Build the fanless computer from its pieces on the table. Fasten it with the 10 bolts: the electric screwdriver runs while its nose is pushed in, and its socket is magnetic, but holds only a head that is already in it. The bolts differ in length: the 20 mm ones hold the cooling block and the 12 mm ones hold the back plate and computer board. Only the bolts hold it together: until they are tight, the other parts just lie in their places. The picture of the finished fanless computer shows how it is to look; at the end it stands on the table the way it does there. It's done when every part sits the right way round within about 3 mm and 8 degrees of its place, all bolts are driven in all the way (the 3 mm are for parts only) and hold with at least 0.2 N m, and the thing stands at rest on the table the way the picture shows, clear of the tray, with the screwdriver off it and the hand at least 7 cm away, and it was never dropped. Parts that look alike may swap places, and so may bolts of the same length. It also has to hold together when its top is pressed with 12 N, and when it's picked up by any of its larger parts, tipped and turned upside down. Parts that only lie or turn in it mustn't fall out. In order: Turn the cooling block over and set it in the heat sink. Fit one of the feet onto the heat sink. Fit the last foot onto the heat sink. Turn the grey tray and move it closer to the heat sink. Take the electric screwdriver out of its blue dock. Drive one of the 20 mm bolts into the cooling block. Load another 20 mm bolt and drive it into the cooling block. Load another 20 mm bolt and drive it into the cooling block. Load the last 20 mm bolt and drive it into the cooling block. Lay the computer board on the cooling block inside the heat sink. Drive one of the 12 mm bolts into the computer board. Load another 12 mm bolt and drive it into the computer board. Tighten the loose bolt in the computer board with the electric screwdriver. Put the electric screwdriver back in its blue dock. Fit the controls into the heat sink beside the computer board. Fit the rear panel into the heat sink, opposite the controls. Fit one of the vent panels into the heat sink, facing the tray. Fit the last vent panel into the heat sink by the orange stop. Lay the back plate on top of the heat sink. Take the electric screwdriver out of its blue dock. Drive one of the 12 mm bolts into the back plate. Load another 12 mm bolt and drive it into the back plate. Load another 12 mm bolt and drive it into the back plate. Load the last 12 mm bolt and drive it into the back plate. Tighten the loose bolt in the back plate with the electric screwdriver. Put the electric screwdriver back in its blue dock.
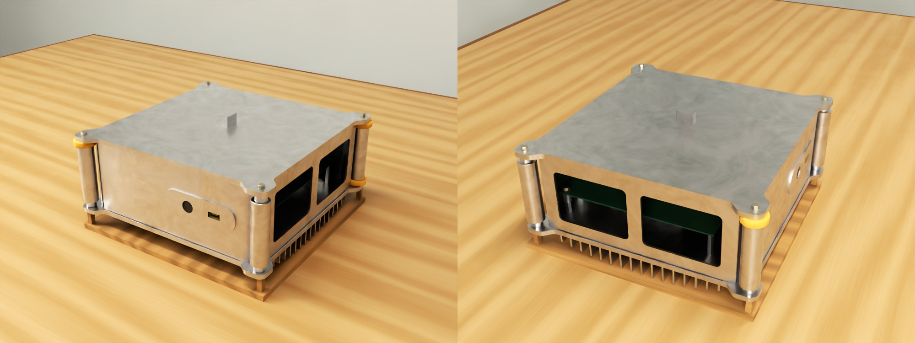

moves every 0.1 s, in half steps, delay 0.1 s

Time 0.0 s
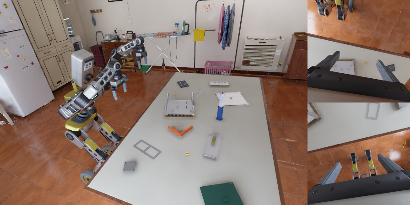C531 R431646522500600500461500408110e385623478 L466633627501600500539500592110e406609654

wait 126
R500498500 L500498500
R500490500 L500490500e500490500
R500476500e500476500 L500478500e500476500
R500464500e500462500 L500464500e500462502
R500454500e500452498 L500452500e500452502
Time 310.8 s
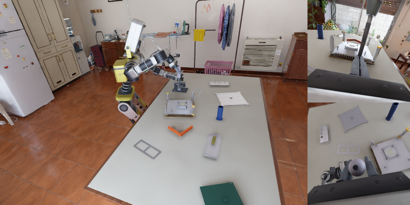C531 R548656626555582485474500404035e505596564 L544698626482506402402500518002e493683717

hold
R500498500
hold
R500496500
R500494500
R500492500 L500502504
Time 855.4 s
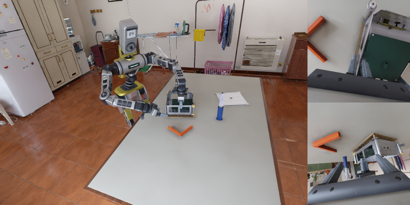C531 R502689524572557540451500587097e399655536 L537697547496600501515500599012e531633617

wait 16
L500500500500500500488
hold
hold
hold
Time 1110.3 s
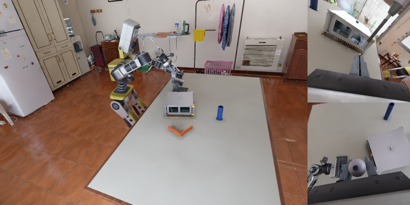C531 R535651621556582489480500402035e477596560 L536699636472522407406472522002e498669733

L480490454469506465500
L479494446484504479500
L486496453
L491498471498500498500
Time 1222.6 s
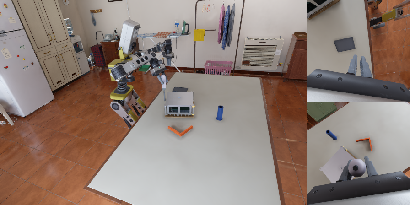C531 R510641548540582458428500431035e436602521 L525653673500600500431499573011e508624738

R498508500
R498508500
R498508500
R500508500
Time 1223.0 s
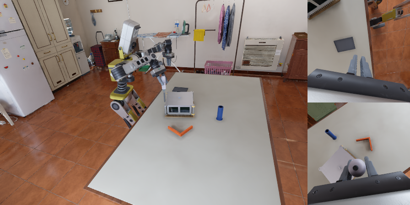C531 R510643547540582458428500431035e436603521 L525653673500600500431499573011e508624738

R500508502
R500508502
R500508500
R500508500
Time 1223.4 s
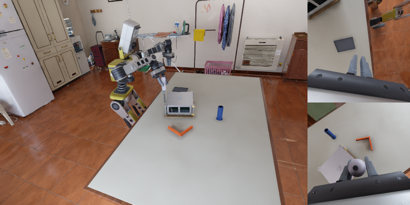C531 R510645548540582458428500431035e436604521 L525654673500600500431499573011e508624738

R500508500500502500500
R500508500
Re500494502
R498502502
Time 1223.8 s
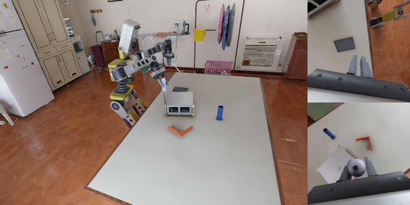C531 R510647547539582458427500432035e436604520 L525654673500600500431499573011e508624738

R498500502
hold
R500500500
R500500500
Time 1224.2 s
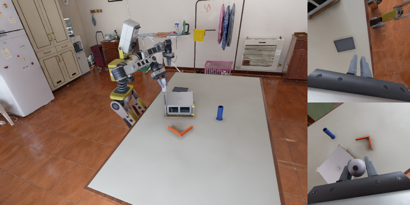C531 R510648548539582458427500432035e436604521 L525654673500600500431499573011e508624738

hold
R500502502
R500504502
R498506502
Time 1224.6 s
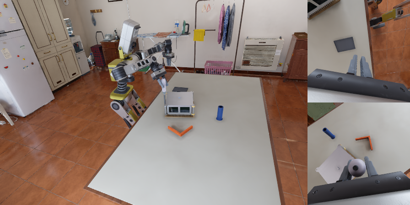C531 R510648548539582458427500432035e436604521 L525654673500600500431499573011e508624738

R498508502
R498510502
R498510502
hold
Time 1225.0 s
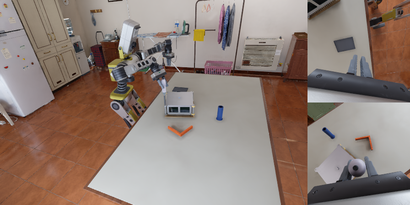C531 R510650548540581457427500432035e437604521 L525653673500600500431500573011e508624738

R500510500
hold
hold
hold
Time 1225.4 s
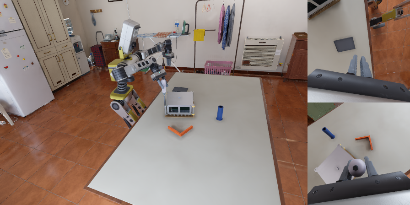C531 R510650548540581457427500432035e437604520 L525653673500600500431500573011e508624738

hold
hold
hold
R500508500
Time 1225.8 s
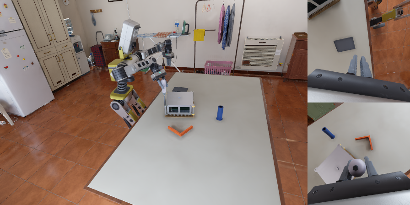C531 R510650548540581457427500432035e437604520 L525654673500600500431500573011e508624738

hold
hold
hold
R500508500
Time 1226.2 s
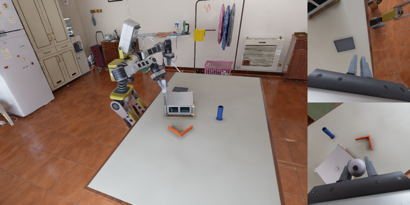C531 R510651548540581457427500432035e437605520 L525653673500600500431500573011e508624738

hold
hold
hold
hold
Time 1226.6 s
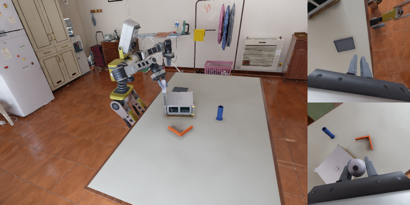C531 R510651548540581457427500432035e437605520 L525653673500600500431500573011e508624738

hold
R500508500
hold
hold
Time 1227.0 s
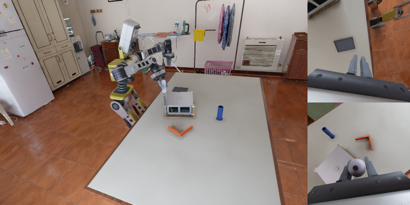C531 R510651548540581457427500432035e437605520 L525653673500600500431500573011e508624738

R500508500
hold
hold
R500508500
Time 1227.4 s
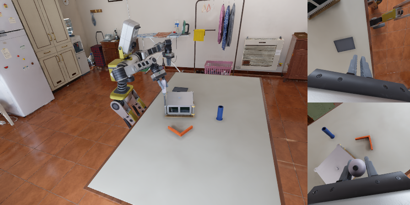C531 R510651548540581457427500432035e437605520 L525653673500600500431500573011e508624738

hold
R500508500
hold
hold
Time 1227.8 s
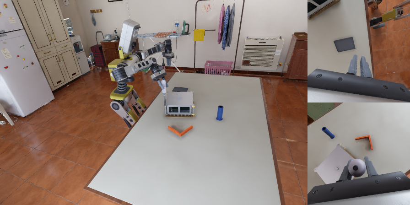C531 R510651548540581457427500432035e437605520 L525653673500600500431500573011e508624738

R500508500
hold
hold
R500508500
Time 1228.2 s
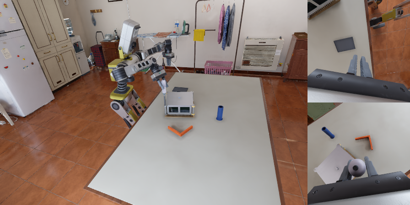C531 R510651548540581457427500432035e437605520 L525653673500600500431500573011e508624738

hold
hold
R500508500
hold
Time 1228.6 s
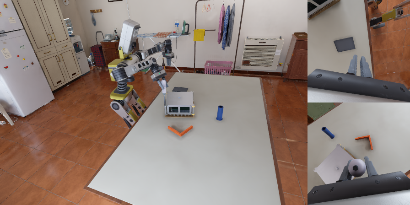C531 R510651548540581457427500432035e437605520 L525653673500600500431500573011e508624738

R500508500
hold
hold
R500508500
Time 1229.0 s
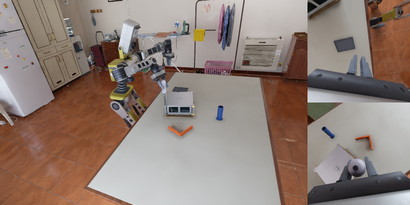C531 R510651548540581458427500431035e437605520 L525653673500600500431500573011e508624738

hold
R500510500
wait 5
R500510500
hold
hold
R500510500
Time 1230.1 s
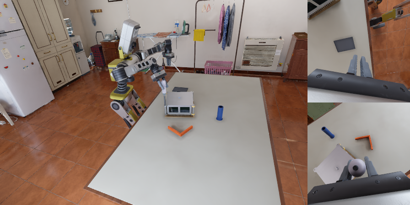C531 R510652548540581457427500432035e437605520 L525653673500600500431500573011e508624738

hold
R500512500
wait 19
R500510500
R500498500
R500484498
R504464498
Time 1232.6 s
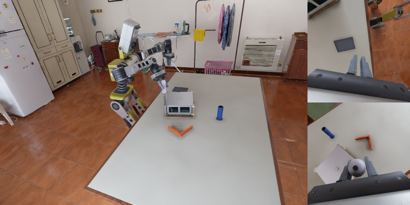C531 R510651548540581457427500432035e437605520 L525653673500600500431500573011e508624738

R510438499
R538448496
R572476491e544480524
R593498487
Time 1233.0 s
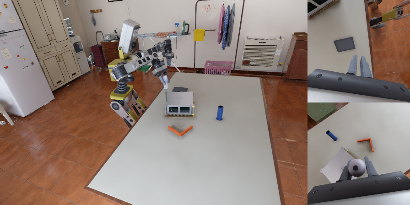C531 R516642547539582458427500432035e438602522 L525653673500600500431500573011e508624738

R597502487
R595506487
R595506485
R595506485
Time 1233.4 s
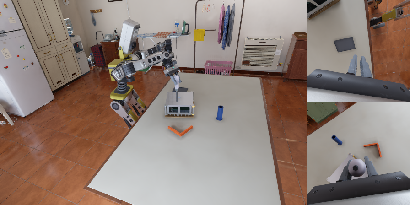C531 R536643544539582458427500432035e452601529 L525653673500600500431499573011e508624738

R595506487
R591504487
R585502488
R565500490
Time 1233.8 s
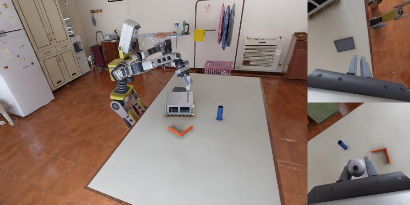C531 R556644541539582458427500432035e466603538 L525653673500600500431499573011e508624738

R543500492
R522498496
hold
R500498500
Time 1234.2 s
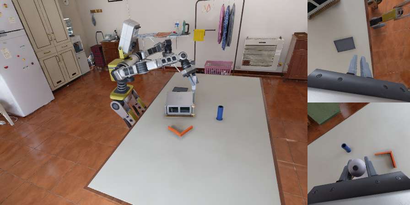C531 R565645539539582458427500432035e473606545 L525653673500600500431499573011e508624738

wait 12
R500500500
R498504500
R498510500
R498510498
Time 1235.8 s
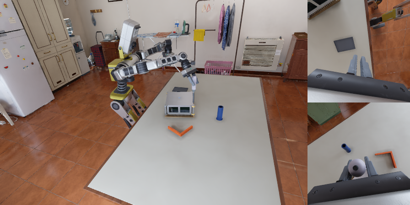C531 R565645539539582458427500432035e473606545 L525654673500600500431499573011e508624738

R500510498
R500508500
R500508502
R498506500
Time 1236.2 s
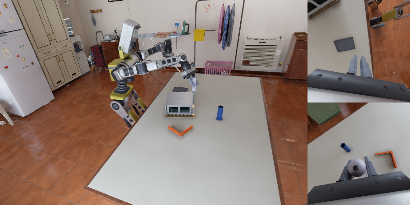C531 R564648539539582458427500432035e473607545 L525653673500600500431499573011e508624738

R498504500
R500502500
R500502502
R500502502
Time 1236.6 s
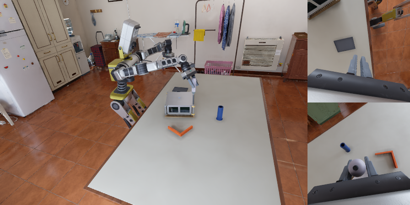C531 R564649539539582458427500432035e473608544 L525653673500600500431499573011e508624738

R500502502
hold
R500500502
R498502500
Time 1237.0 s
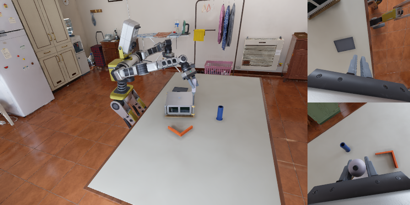C531 R565650539539582458427500432035e473608544 L525654673500600500431499573011e508624738

R498502500
R498504500
R500506500
R500508500
